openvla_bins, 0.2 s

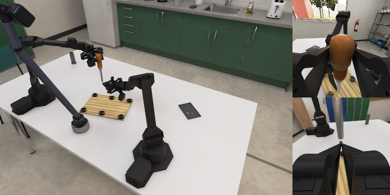R -286 -89 1296, -88 -9 47, 44 -53 72, 2. L -286 -232 1182, 67 56 -50, -74 41 -53, 37. Camera 1633, 0 -79 -62

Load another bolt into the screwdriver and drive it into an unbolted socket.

128 128 128 128 128 128 0 128 129 129 128 128 128 125
